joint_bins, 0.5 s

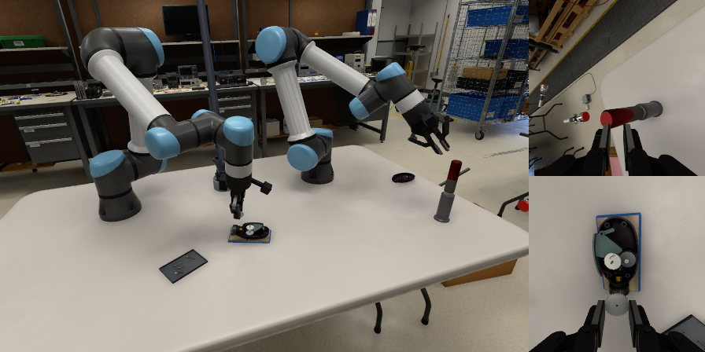R joints 33 15 106 109 84 -34, 390 -19 114, -23 -3 -97, 89 -41 -20, 26. L joints -42 -18 136 159 88 -70, 486 618 264, 50 42 -76, -30 -74 -60, 14. Camera 1144 -149 581, -87 25 -43, 30 95 -4

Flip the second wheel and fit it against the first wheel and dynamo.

141 126 151 182 144 116 48 73 108 122 75 122 145 42
